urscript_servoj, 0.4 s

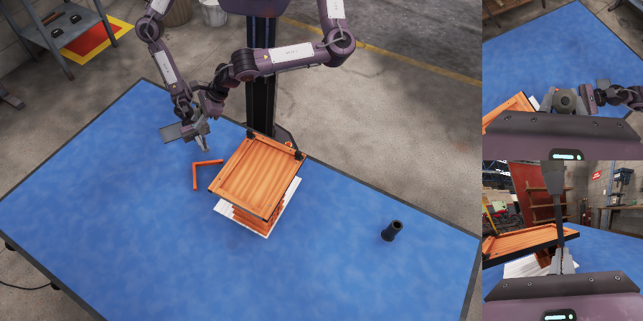R joints 32 34 -102 62 53 17 -113, 524 -98 179, 75 66 -7, 66 -75 0, 2. L joints 64 20 -75 88 -55 -23 79, 537 -102 348, 29 -52 -81, -87 -50 0, 29. Torso joints 939. Base. Camera 1208 247 1186, -54 -16 -83, -23 97 -4
servoj([0.5548, 0.5888, -1.7836, 1.0736, 0.9207, 0.3042, -1.9685]) # right
rq_move(250) # right
servoj([1.1152, 0.3446, -1.3059, 1.5347, -0.9568, -0.4000, 1.3822]) # left
rq_move(188) # left
set_torso([0.939])
set_base([0.000, 0.000, 0.0000])

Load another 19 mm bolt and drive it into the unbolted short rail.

rq_move(245) # right
servoj([1.1116, 0.3466, -1.3075, 1.5366, -0.9532, -0.4019, 1.3800]) # left
rq_move(255) # left
set_base([0.000, 0.000, -0.0003])
